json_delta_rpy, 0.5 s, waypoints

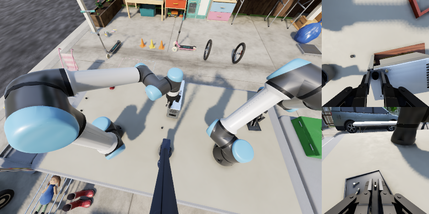R 344 -666 24, -87 18 -46, 21 98 0, 12. L 295 14 194, 0 1 -100, 96 -26 0, 22. Camera -95 12 846, 48 9 -87, 18 -98 0

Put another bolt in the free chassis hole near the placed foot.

{"right": {"position": {"x": 0.0, "y": 0.0, "z": -1.0}, "rotation": {"roll": 0.1, "pitch": 0.2, "yaw": 0.0}, "grip": 0.00}, "left": {"position": {"x": 0.0, "y": 0.0, "z": -0.4}}}
